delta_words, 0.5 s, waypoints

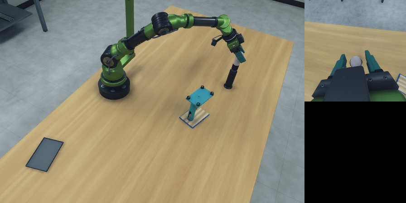R 488 749 1021, 63 77 -10, -15 0 -99, 60. Camera 1724, 3 74 68, 100 -4 0

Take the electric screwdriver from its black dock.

R left 1 down 42 away 2 tipaway 0
